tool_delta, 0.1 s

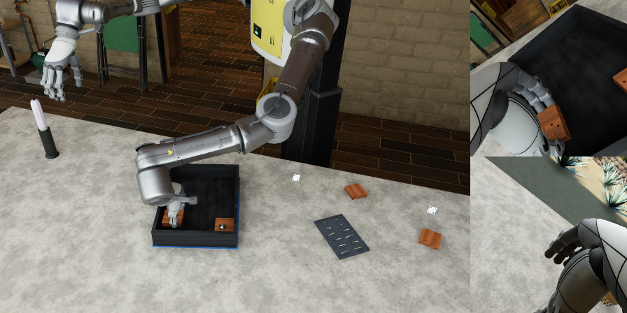R -490 542 1074, 0 100 0, -32 0 -95, 79, tips 11 4 134, 25 98 136, 6 99 136, -11 99 131. L -165 811 815, 0 100 1, -3 1 -100, 46, tips 14 -23 134, 25 -84 135, 7 -85 135, -11 -86 131. Base. Camera 863, 0 59 81, 100 0 0

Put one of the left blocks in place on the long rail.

R500500500500500500501t499500500i500500500m500500500r500500500 L499501517499501500485t501475493i499516497m500506499r501504499
